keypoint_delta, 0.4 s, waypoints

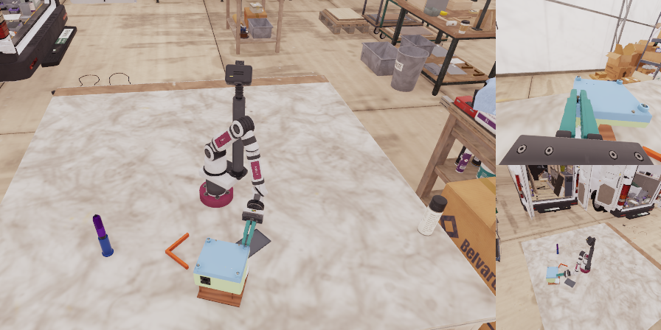R 29 1069 878, -22 17 -96, -98 0 22, 6. Camera 1292, 2 63 78, 100 -3 0

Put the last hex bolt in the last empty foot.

R500503500494501501506501499
